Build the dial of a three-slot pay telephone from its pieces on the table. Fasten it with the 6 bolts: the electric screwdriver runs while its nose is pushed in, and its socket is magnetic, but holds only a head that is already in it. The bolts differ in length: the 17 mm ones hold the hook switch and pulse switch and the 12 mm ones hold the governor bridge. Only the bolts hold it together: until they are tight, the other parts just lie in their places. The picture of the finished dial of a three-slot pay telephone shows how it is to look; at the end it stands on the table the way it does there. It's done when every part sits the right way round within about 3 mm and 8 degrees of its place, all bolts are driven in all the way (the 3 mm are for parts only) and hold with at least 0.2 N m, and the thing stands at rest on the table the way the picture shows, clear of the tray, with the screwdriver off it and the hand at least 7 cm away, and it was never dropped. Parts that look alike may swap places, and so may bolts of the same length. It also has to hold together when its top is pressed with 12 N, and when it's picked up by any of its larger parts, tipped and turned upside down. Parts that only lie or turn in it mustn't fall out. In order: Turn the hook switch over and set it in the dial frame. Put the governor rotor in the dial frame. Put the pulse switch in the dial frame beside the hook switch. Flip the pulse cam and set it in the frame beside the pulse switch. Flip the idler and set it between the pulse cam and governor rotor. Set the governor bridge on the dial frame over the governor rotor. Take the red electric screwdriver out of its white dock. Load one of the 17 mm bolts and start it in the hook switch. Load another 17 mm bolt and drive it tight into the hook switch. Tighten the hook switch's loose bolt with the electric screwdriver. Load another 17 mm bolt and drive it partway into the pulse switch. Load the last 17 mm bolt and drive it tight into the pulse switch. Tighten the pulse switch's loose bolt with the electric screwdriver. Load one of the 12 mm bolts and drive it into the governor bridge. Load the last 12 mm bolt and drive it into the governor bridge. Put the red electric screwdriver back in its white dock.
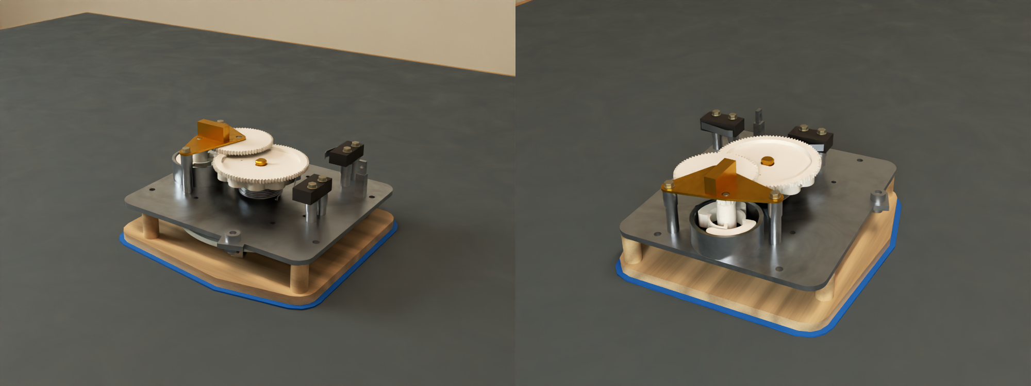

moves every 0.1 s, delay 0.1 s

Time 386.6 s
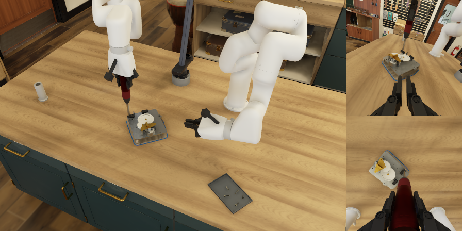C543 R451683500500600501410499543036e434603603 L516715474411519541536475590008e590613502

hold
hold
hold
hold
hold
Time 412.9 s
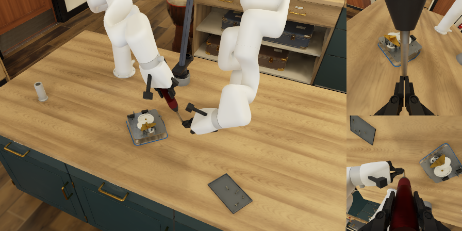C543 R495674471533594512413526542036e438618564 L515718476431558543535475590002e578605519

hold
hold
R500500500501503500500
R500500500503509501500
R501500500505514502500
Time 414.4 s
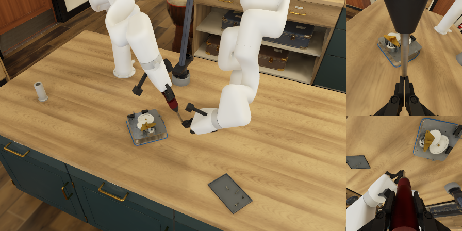C543 R495674471532594512455505589036e440618565 L514718476431558543535475590002e578605519

R501500500506516502500
R500500500506516501500
R500500500506516501500
R501500500505513502500
R502500500502507501500
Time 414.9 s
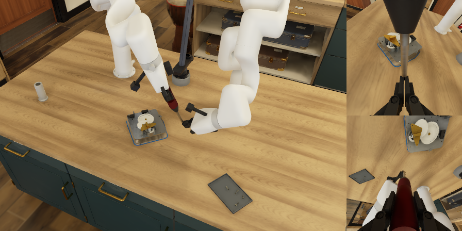C543 R495674471533594512485493599036e441618565 L514718476431558543535475590002e578605519

hold
R500500500
hold
hold
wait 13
L500500500500500500514
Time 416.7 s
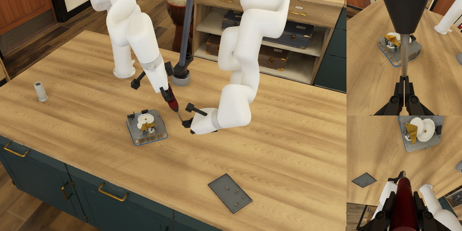C543 R495674471532594512491490599036e441618565 L515718476431558543535475590002e578605519

L500500500500500500503
hold
R499496499
R497492498 L500500500
R494487498500499500500
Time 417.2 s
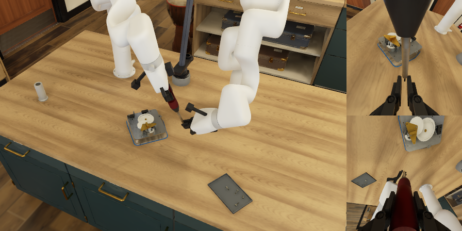C543 R496674472532594512491491599036e441618565 L514718476431558543535475590007e578605519

R491485499499498500500
R484488504497493501500 L500500500501500502500
R477490511494487503500 L501499500502499504500
R469496518493481504500 L502497498503498507500
R466499524492477505500 L502496498504497511500
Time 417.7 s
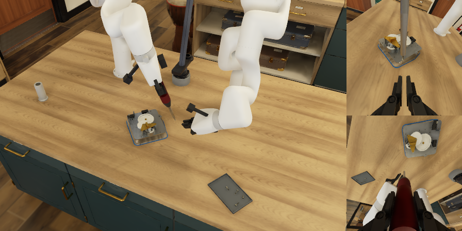C543 R487669475528596510476497597036e439616568 L515718475428554543536475590008e578605518

R463501526492476506500 L502496498506496513500
R465499527492475506500 L502496498507496514500
R465499528492474507500 L502497498506496515500
R465500530493473507500 L503497498506496514500
R467499530494473507500 L502497499505497511500
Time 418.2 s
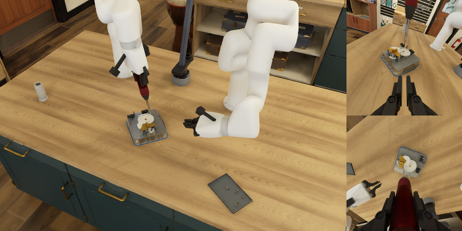C543 R467670489512599505433505574036e435606588 L516716474414529542536474590008e583609508

R470501528496475508500 L502498498503498507500
R477504524497480507500 L500499500502499504500
R484507518498486505500
R491509509499492502500 L500500500
R496511504
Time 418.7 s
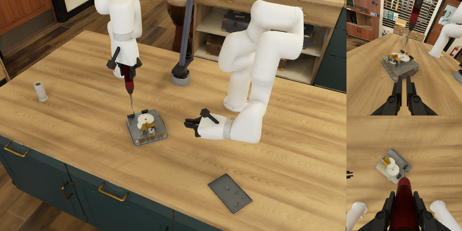C543 R455672502500600500410500544036e434603606 L516715474411520541535473590008e586612502

R499509501
R500506500
hold
hold
hold
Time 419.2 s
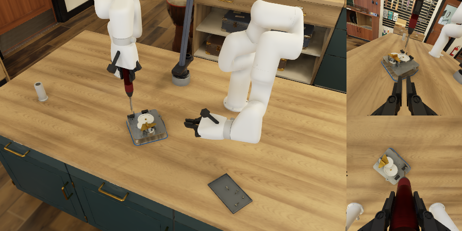C543 R454677503500600500410500543036e434603607 L516715474411520541536473590008e586612502

hold
R500499500
hold
hold
hold
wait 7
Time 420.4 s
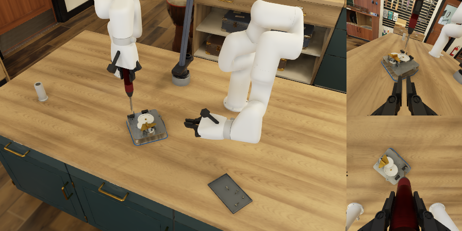C543 R454676502500600500410500543036e434603607 L516715474411520541536473590008e586612502

hold
hold
hold
hold
hold
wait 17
